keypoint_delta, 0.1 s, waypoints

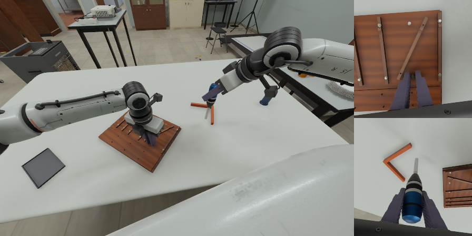R 135 316 387, -34 84 42, -78 0 -63, 37. L -114 466 253, -1 100 0, 91 1 -42, 13. Base. Head -20 50. Camera 498, 0 77 64, 100 0 0

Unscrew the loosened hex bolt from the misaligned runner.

R501499500490500494506499506 L500500500487499505511500494 B500500500 E501501
